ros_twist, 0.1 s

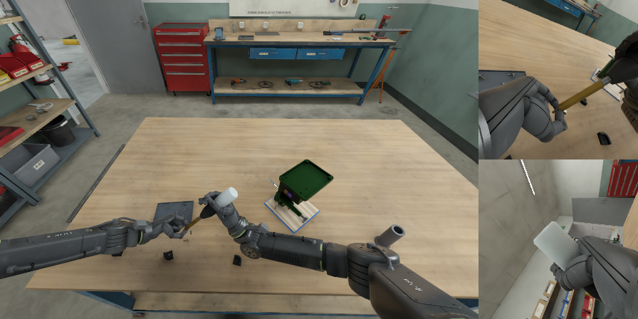R 423 89 248, -24 67 71, 97 23 11, 0, tips 15 44 98, 17 47 104, 4 36 100, -10 43 103, -24 62 92. L 410 167 91, -20 -86 -47, -96 8 27, 0, tips 14 -34 90, 16 -46 91, 5 -37 54, -8 -36 48, -18 -35 44. Base. Camera 136 2 677, 72 0 -69, 0 -100 0

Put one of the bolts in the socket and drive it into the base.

right_twist: {linear: {x: 0.000, y: 0.000, z: 0.000}, angular: {x: 0.00, y: 0.00, z: 0.00}}
right_gripper: {position: 0.000}
right_thumb: {thumb_x: 0.000, thumb_y: 0.000, thumb_z: 0.000}
right_index: {index_x: 0.000, index_y: 0.000, index_z: 0.000}
right_middle: {middle_x: 0.000, middle_y: 0.000, middle_z: 0.000}
right_ring: {ring_x: 0.000, ring_y: 0.000, ring_z: 0.000}
right_little: {little_x: 0.000, little_y: 0.000, little_z: 0.000}
left_twist: {linear: {x: -0.001, y: 0.005, z: -0.002}, angular: {x: 0.00, y: 0.00, z: 0.00}}
left_gripper: {position: 0.000}
left_thumb: {thumb_x: 0.000, thumb_y: 0.000, thumb_z: 0.000}
left_index: {index_x: 0.000, index_y: 0.000, index_z: 0.000}
left_middle: {middle_x: 0.000, middle_y: 0.000, middle_z: 0.000}
left_ring: {ring_x: 0.000, ring_y: 0.000, ring_z: 0.000}
left_little: {little_x: 0.000, little_y: 0.000, little_z: 0.000}
cmd_vel: {linear: {x: 0.000, y: 0.000}, angular: {z: 0.00}}
